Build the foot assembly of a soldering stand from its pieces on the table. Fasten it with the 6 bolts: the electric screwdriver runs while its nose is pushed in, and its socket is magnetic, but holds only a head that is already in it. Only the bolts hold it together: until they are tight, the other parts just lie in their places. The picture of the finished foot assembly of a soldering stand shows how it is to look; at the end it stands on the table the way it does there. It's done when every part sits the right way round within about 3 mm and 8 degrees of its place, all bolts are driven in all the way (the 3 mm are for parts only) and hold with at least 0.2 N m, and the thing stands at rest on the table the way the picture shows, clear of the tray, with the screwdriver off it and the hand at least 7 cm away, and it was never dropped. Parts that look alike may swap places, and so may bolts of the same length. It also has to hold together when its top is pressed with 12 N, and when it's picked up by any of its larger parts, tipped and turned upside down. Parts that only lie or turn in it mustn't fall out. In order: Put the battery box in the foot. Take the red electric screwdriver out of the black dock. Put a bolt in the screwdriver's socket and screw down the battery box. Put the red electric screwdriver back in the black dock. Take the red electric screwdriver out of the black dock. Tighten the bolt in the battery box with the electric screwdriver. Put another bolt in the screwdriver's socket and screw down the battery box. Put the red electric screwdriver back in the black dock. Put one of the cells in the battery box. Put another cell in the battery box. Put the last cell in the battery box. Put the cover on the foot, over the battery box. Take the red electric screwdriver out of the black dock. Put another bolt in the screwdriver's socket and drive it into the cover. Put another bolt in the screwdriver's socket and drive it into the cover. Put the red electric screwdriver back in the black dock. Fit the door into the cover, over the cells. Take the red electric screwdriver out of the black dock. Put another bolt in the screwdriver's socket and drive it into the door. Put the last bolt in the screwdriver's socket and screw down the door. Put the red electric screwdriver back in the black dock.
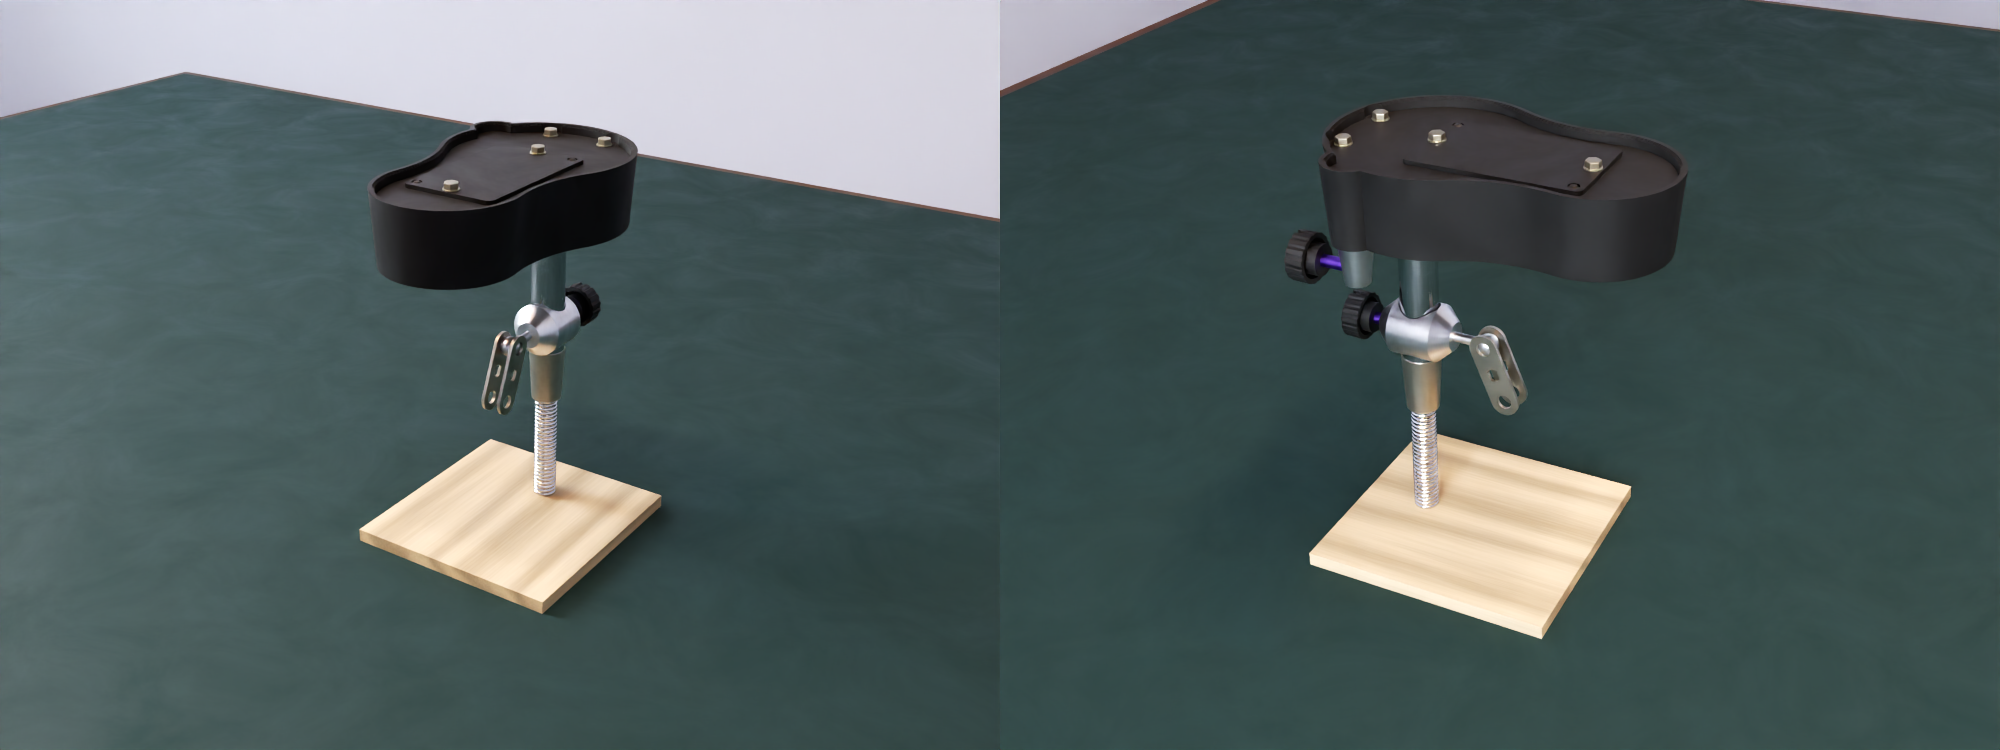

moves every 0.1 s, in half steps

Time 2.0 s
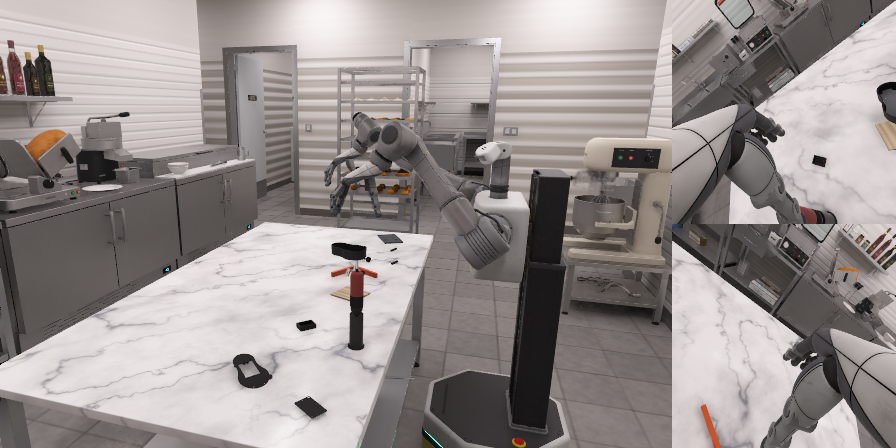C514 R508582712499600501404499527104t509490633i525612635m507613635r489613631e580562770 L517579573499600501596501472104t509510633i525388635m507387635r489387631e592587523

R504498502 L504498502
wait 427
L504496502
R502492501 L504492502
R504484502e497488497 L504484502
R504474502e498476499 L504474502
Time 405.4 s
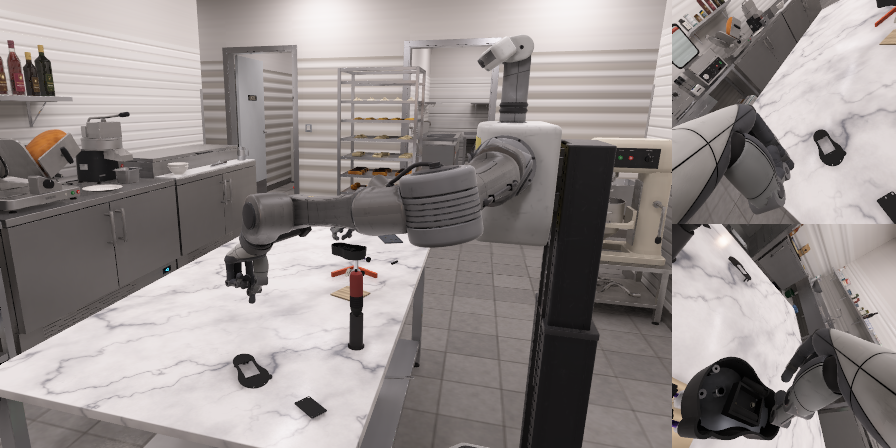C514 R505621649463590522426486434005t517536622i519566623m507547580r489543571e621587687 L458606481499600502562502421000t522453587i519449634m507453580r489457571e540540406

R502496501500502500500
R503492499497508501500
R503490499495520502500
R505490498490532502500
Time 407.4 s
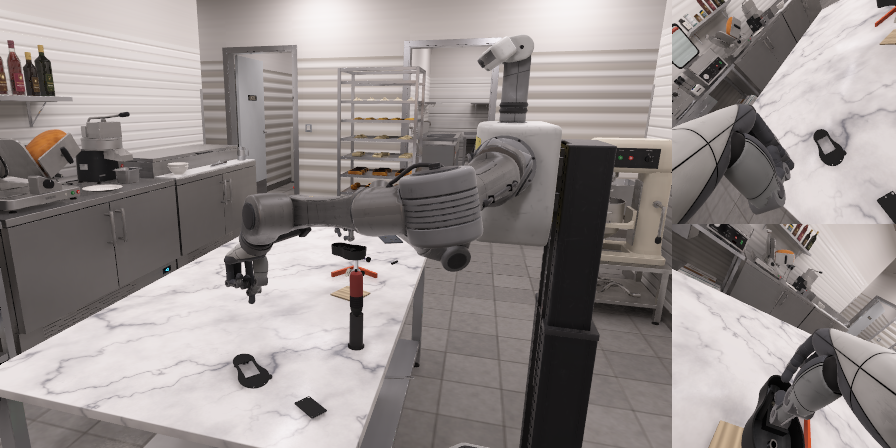C514 R508619644483597519435475572005t517536622i519566623m507547580r489543571e601628633 L458606481499600502562502421000t522453587i519449634m507453580r489457571e540540406

hold
hold
R502498501500500500500
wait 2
Rt500499501i500501502
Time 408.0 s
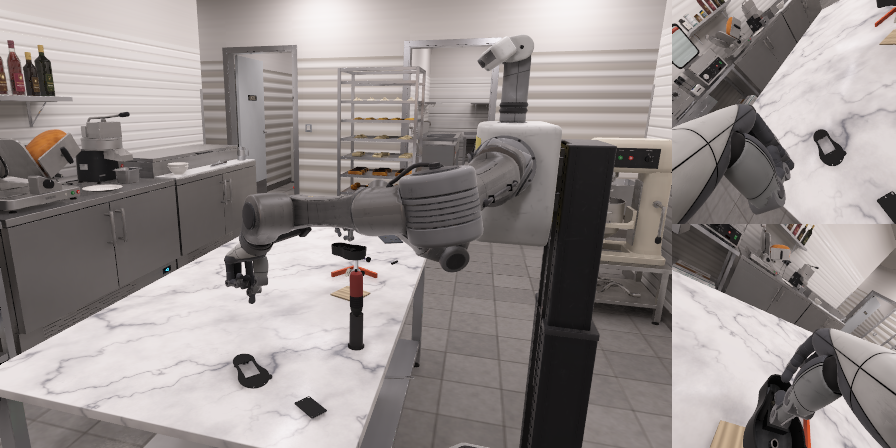C514 R508619644483597519437475574005t517535622i519566624m507547580r489543571e600628632 L458606481499600502562502421000t522453587i519449634m507453580r489457571e540540406

Rt498493506i498510508
Rt495478512i497527512
Rt493463510i498538508
Rt494464504i500532502
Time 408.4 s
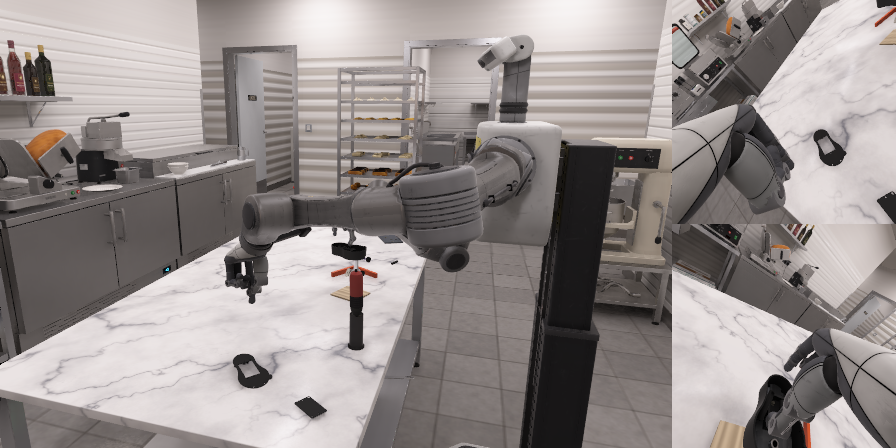C514 R508619644483597519437475574052t511506635i516601636m507547580r489543571e600628632 L458606481499600502562502421000t522453587i519449634m507453580r489457571e540540406

Rt496477499i501518498
hold
Rt500497499
hold
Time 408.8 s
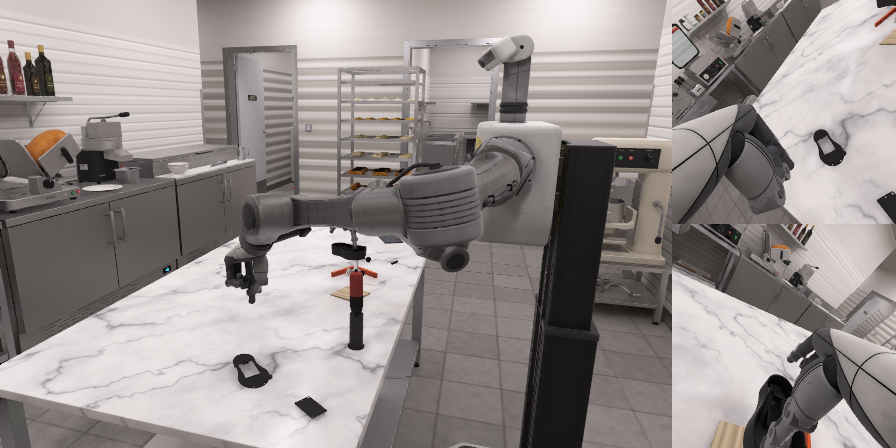C514 R508619644483597519437475574073t509491633i517613634m507547580r489543571e600628632 L458606481499600502562502421000t522453587i519449634m507453580r489457571e540540406

Rt500501500i500499500
Rt500503501i500498501
R502500501t500502501i499496501
R502502501t501505500i500493501
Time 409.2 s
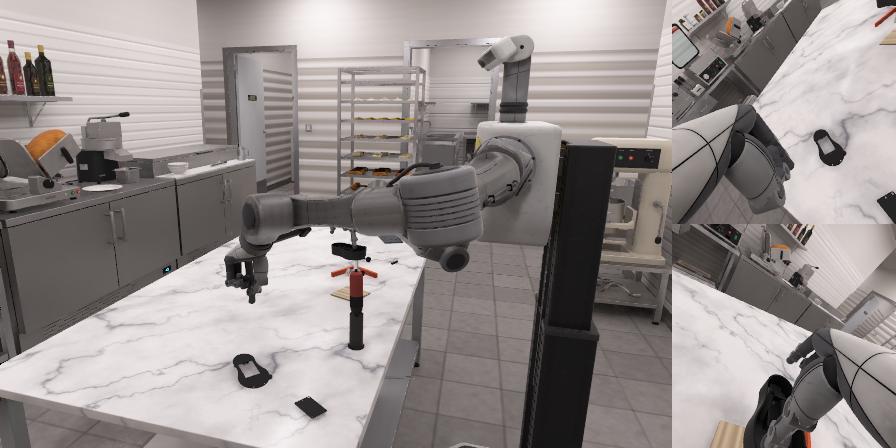C514 R508619644483597519437475574069t509493634i516609635m507547580r489543571e600628632 L458606481499600502562502421000t522453587i519449634m507453580r489457571e540540406

hold
R504502502t501506500i500495500
Ri500495500
Rt501506500i500493500
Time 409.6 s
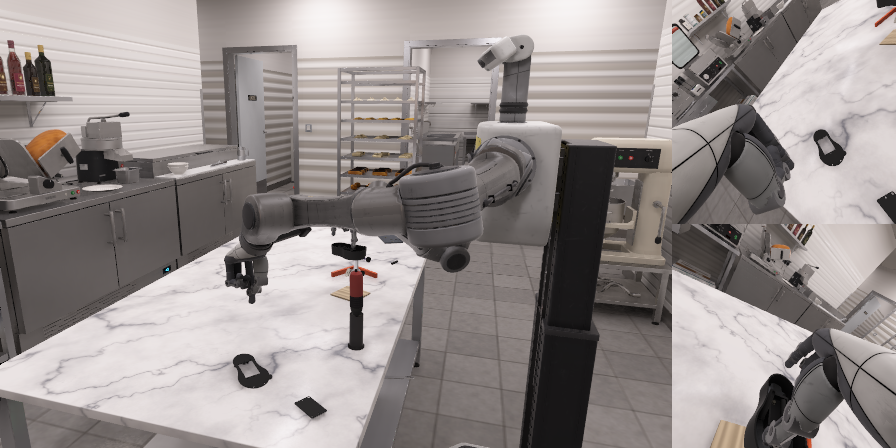C514 R508619644483597519437475574058t510500634i516601636m507547580r489543571e600628632 L458606481499600502562502421000t522453587i519449634m507453580r489457571e540540406

R502502501t501508500i500491500
Rt502510500i500490500e502498505
R504504502t502510500i500490500
R504504502t502511500i500496500
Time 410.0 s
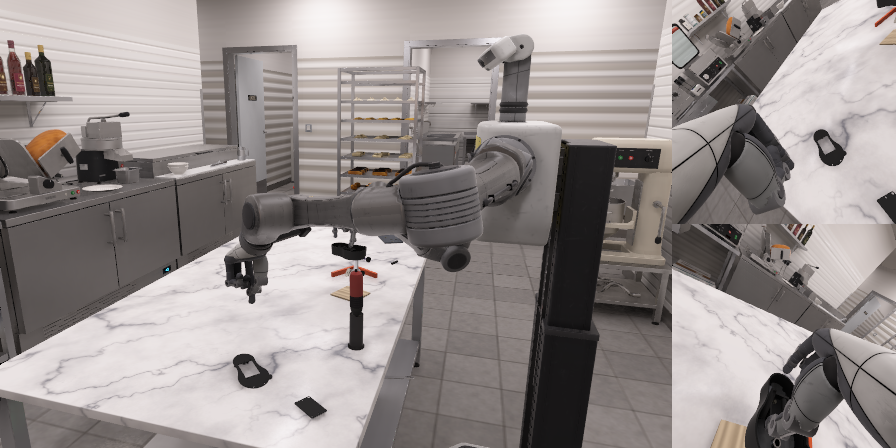C514 R508620644483597519437475574040t512512634i516588636m507547580r489543571e601628632 L458606481499600502562502421000t522453587i519449634m507453580r489457571e540539406

R502506501t501503500i500495500
R502506501t501503500i500496500
R504508502
R504508502
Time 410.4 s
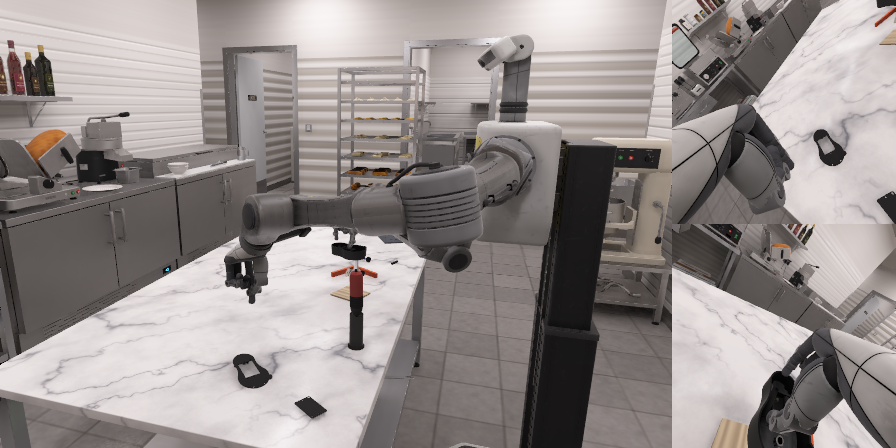C514 R508622644484597518437475574033t513516634i516584636m507547580r489543571e602628632 L458606481499600502562502421000t522453587i519449634m507453580r489457571e540539406

R502506501t500502500
R502504501t500501500i500496500
R502502501t500512499i501485498m500500498r500500498
Rt502523496i503476495m500500496r500500497
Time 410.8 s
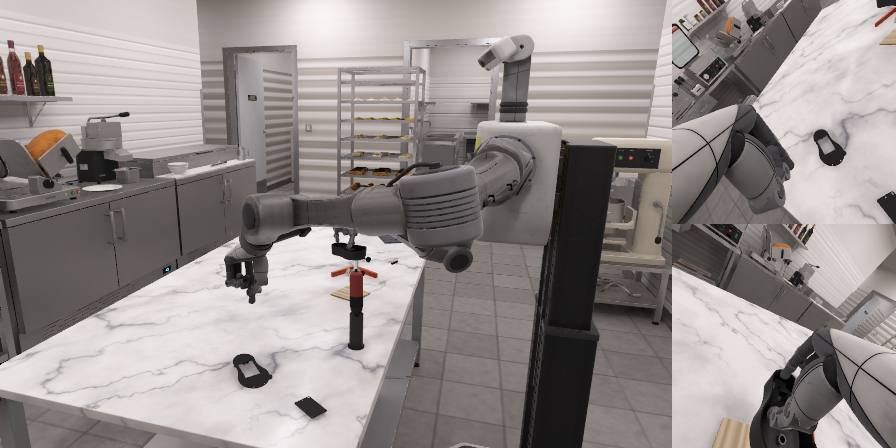C514 R508623644483597519437475574021t514523634i517574635m507547578r489543570e603629632 L458606481499600502562502421000t522453587i519449634m507453580r489457571e540539406

Rt500498500i500506500m500500501r500500501
Rr500500502
Ri498516502
hold
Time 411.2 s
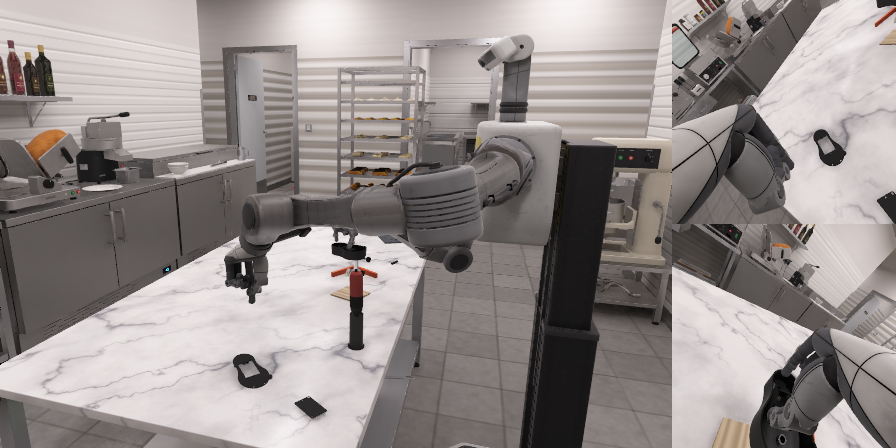C514 R508623644483597519437475574031t513518634i516584635m507547580r489543571e603629632 L458606481499600502562502421000t522453587i519449634m507453580r489457571e540539406

hold
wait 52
R504500502499500502500
R504500502497500503500
R504500502495500506500t500499500i500501500
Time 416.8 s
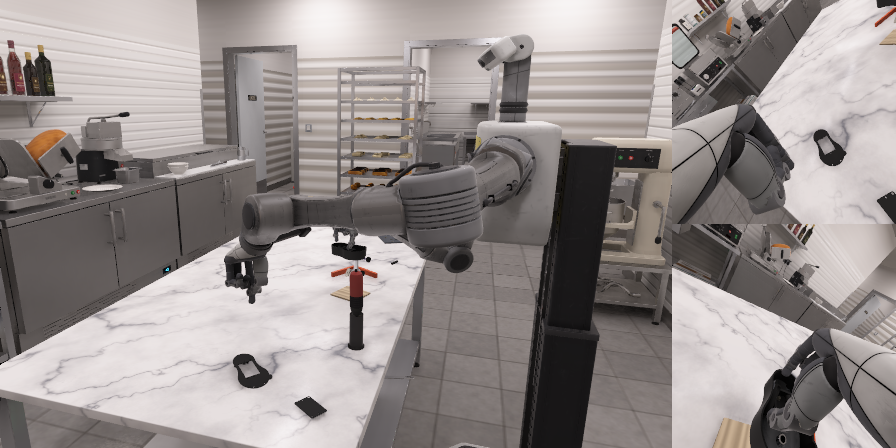C514 R508623644483597518437475574032t513518634i516584635m507547580r489543571e603629632 L458606481499600502562502421000t522453587i519449634m507453580r489457571e540539406

R505500504491498509500
R505502504488498512500t500498500i500502500
R506502505488498512500
R507504503491496511500
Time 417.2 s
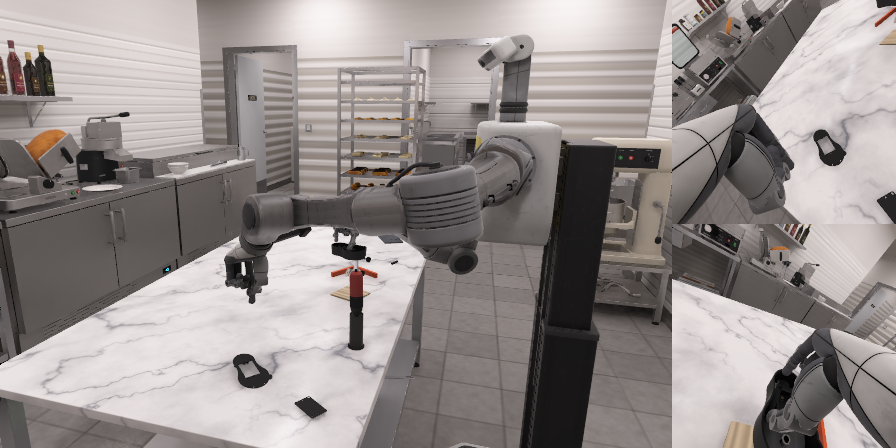C514 R508623644475596510438476575034t513516634i516585635m507547580r489543571e608630631 L458606481499600502562502421000t522453587i519449634m507453580r489457571e540539406

R507504503494498508500
R504504502
R502508501499500502500
R502508501
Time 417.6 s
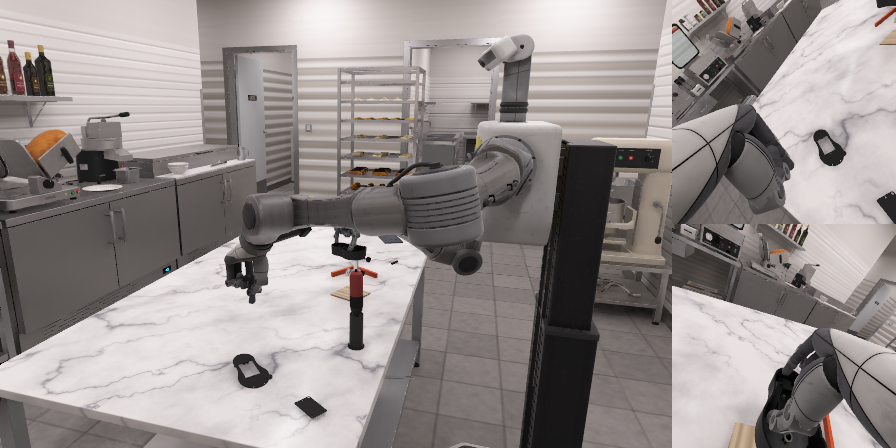C514 R508625644472596507438476575035t513516634i516586635m507547580r489543571e611631630 L458606481499600502562502421000t522453587i519449634m507453580r489457571e540540406

R502506501
hold
hold
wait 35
R504500502
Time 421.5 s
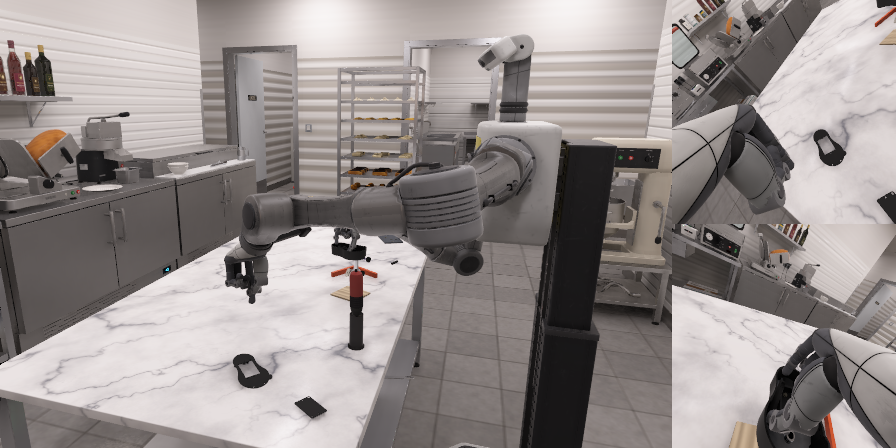C514 R508626644472596507438476575035t513516634i516586635m507547580r489543571e612631630 L458606481499600502562502421000t522453587i519449634m507453580r489457571e540540406

R503502503
R501504503
R501504503499498502500
R501504503
